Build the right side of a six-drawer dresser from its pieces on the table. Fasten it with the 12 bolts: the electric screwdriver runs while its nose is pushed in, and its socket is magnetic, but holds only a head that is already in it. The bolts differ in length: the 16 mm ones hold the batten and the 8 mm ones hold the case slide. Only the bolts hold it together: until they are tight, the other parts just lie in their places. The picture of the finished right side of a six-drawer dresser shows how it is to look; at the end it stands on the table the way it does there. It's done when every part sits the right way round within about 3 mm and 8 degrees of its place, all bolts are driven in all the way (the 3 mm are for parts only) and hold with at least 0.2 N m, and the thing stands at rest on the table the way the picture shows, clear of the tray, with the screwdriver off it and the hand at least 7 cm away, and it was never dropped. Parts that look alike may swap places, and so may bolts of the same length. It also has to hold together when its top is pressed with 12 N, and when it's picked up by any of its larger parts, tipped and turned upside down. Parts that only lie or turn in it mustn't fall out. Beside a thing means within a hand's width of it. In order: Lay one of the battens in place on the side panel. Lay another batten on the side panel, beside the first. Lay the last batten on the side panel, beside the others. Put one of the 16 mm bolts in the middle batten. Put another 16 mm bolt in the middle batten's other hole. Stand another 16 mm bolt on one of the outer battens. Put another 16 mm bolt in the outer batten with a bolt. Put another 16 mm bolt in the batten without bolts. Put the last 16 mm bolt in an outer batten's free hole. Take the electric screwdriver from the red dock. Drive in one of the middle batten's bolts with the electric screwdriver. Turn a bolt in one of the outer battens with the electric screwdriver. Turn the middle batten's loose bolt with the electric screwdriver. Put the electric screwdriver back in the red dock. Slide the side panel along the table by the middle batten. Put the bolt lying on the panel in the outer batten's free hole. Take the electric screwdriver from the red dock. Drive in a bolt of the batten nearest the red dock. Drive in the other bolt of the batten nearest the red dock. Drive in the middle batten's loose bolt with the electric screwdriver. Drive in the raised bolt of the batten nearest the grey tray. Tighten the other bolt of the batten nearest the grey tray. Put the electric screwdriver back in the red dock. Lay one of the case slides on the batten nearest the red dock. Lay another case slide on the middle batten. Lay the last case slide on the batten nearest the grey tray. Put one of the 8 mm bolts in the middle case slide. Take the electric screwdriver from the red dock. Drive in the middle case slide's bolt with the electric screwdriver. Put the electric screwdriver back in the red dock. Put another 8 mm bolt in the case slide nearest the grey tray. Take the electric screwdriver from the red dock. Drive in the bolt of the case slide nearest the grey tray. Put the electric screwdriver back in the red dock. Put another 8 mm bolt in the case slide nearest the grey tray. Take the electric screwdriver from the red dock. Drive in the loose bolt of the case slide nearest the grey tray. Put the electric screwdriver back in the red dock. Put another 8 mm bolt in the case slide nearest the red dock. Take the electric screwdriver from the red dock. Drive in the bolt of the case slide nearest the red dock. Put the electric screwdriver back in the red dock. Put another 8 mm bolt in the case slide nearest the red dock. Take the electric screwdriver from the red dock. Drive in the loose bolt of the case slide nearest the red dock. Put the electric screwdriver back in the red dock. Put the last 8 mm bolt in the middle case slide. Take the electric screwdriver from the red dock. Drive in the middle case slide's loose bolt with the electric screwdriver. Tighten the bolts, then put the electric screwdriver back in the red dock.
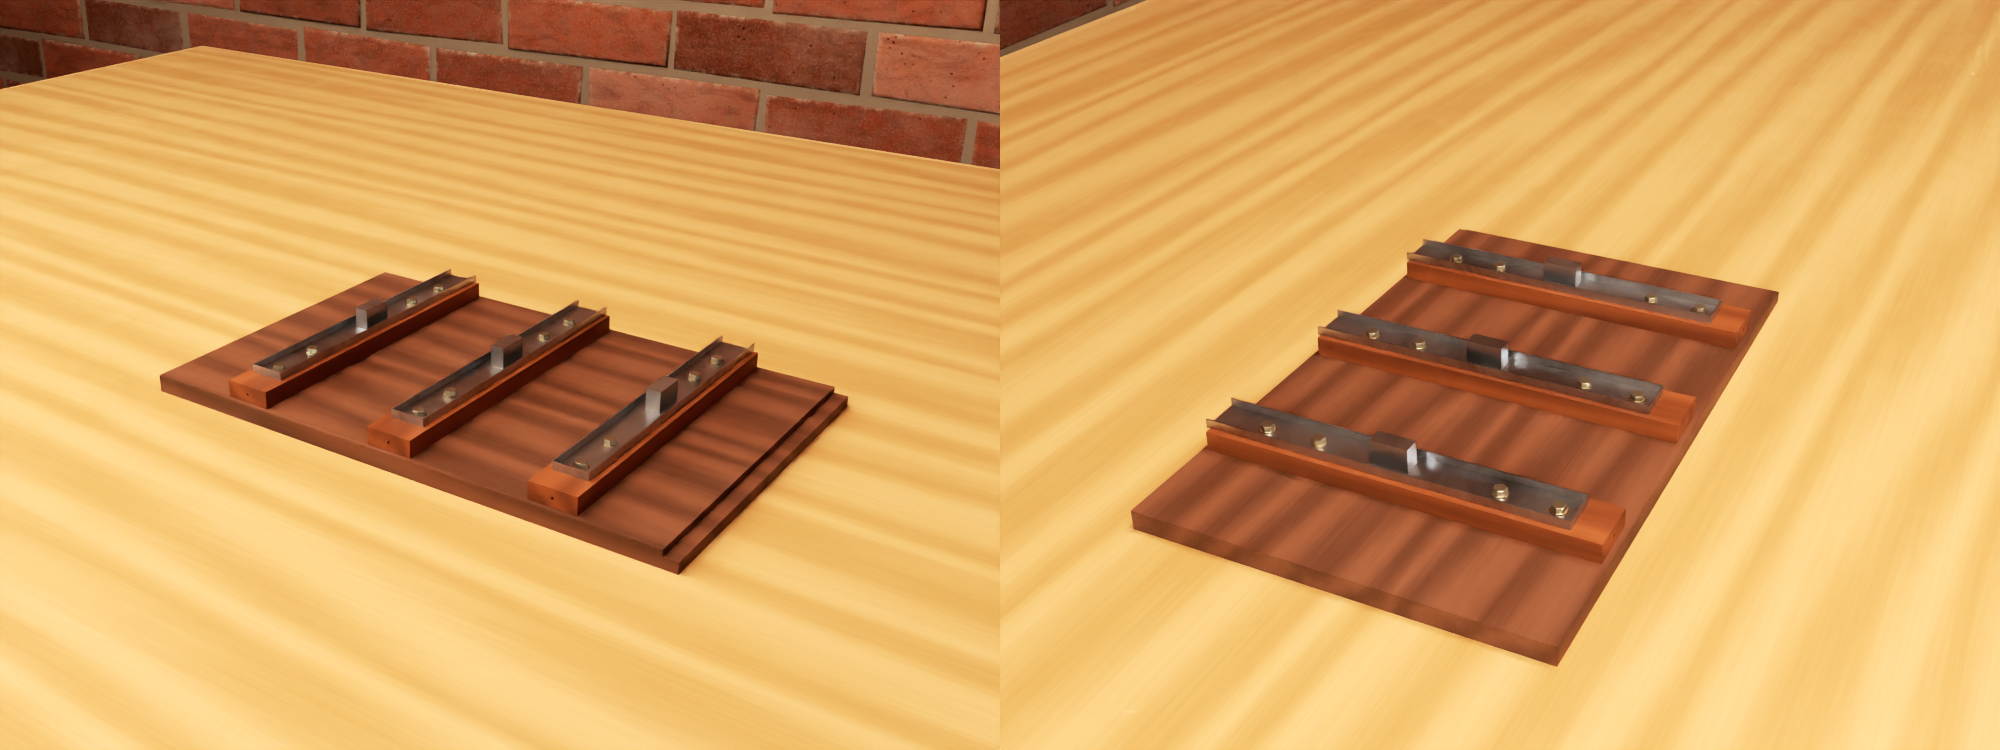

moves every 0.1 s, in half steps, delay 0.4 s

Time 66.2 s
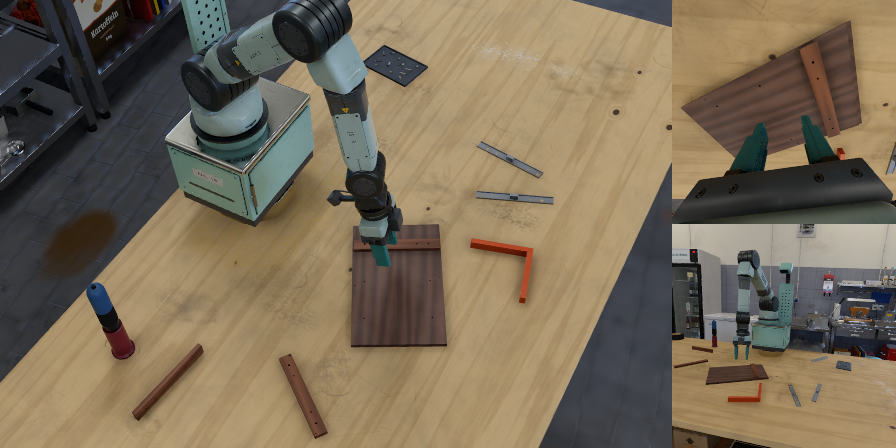C550 R505845518517598494530501595048e478710532

R430498413484540479500
R426504415485540481500
R423510419484538483500
R418516421482538484500
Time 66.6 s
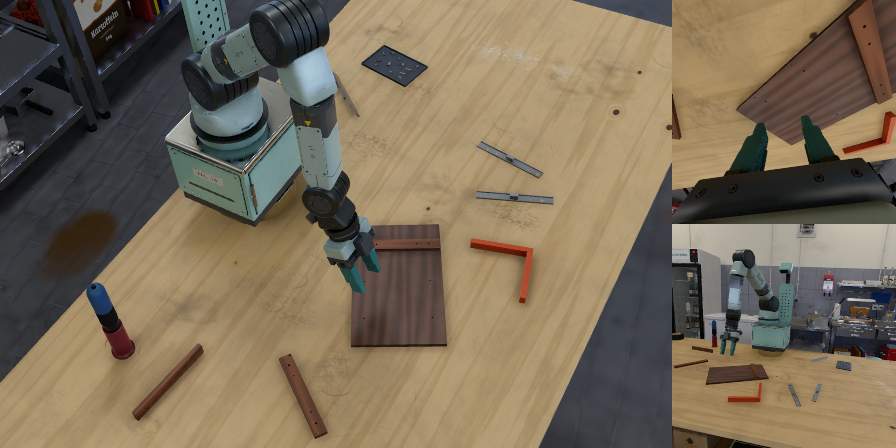C550 R494842498529593480556500583048e469708526

R414522427480538485500
R416524437481536487500
R425528446482530490500
R436534457484526494500
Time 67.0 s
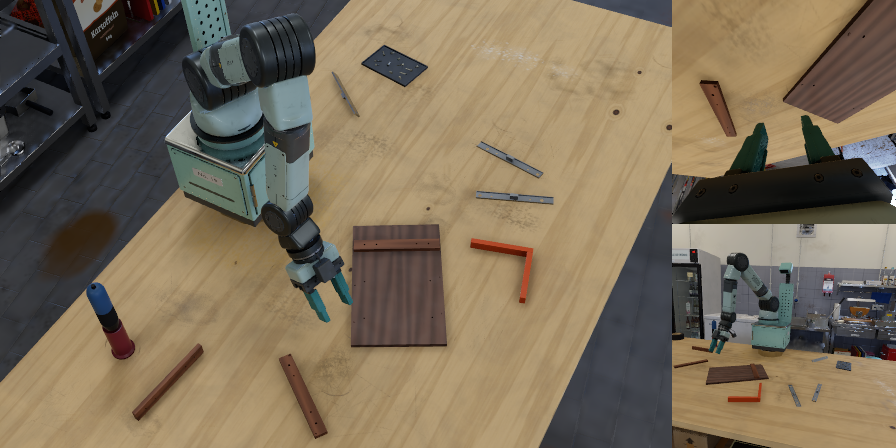C550 R478843481533586460577500564048e465712518

R457540473489518496500
R471542485492512497500
R487536491
R499526498
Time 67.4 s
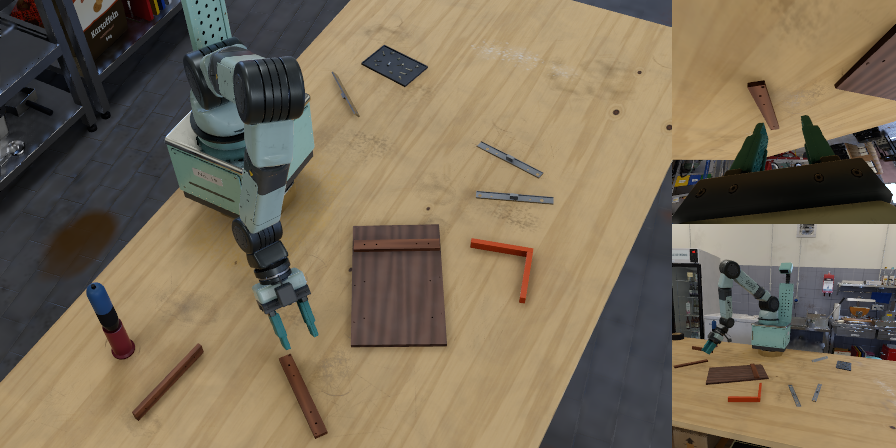C550 R461848469528577443590500544048e461722507

hold
R501504502
R500500500
hold
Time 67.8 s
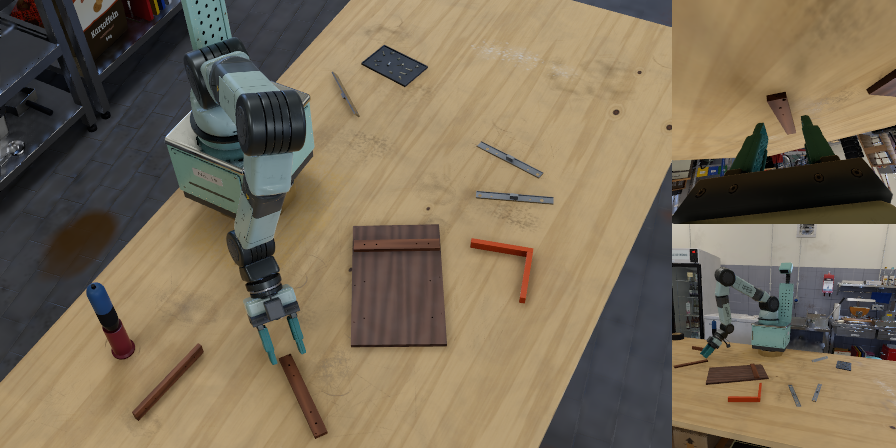C550 R456856466525574437593500538048e460733500

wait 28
R500502500
R498512501497496497500
R496524502493494494500
R496528502494496496500
R498522501
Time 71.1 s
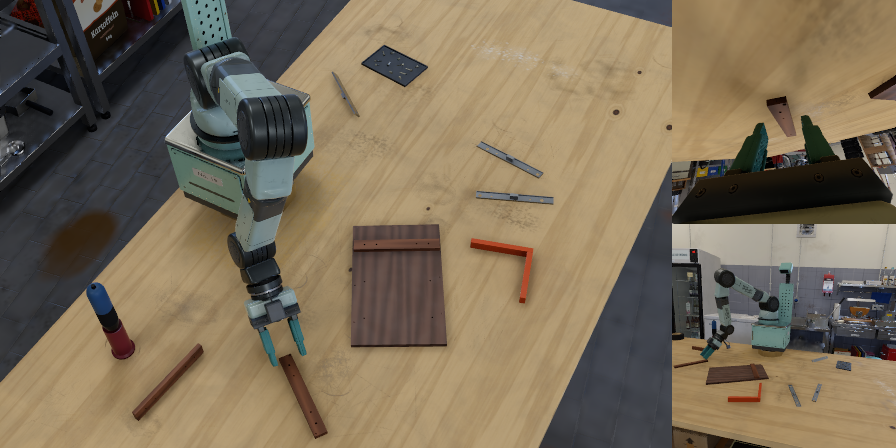C550 R456857466525574437593500538048e461735500

hold
hold
R500500500500498500497
hold
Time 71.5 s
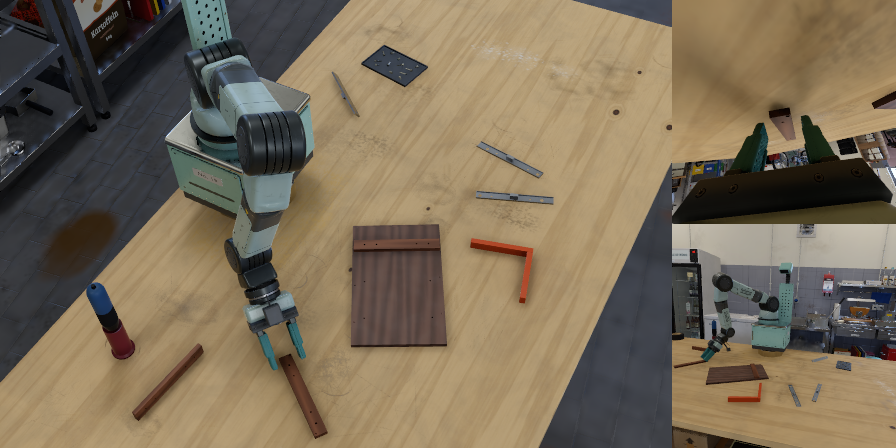C550 R456862466529571436592500540048e460741497

hold
R500500500500500500497
hold
R500500500500500500497
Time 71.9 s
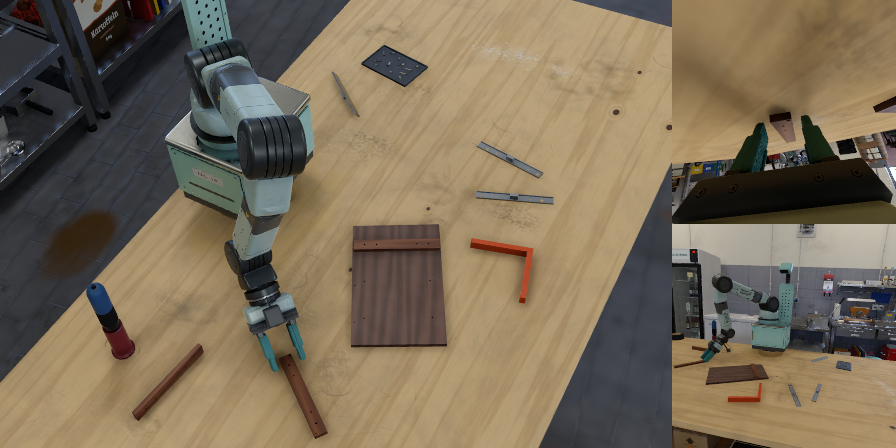C550 R456863466529571436591500541048e460743496

hold
R500500500500500500497
hold
R500500500500500500497
